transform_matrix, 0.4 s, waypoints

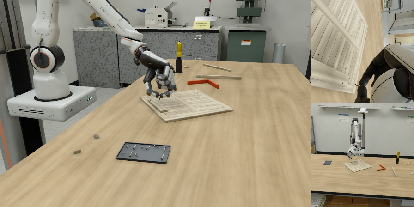R 584 -24 831, 11 -63 -77, 98 22 -4, 0, tips 24 56 155, 26 77 156, 9 63 97, -14 59 86, -30 57 78. Base. Camera 858 -972 1167, -28 90 -34, 96 29 -1
matrix: -0.189 0.976 0.111 0.584 0.743 0.216 -0.633 -0.024 -0.642 -0.037 -0.766 0.831; gripper: 0.000; thumb: 0.024 0.056 0.155; index: 0.026 0.077 0.156; middle: 0.009 0.063 0.097; ring: -0.014 0.059 0.086; little: -0.030 0.057 0.078
base: 0.000 0.000 0.000

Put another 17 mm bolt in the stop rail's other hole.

matrix: -0.190 0.975 0.111 0.581 0.742 0.217 -0.634 -0.023 -0.643 -0.038 -0.765 0.801; thumb: 0.024 0.058 0.154; index: 0.026 0.075 0.156; ring: -0.014 0.058 0.086
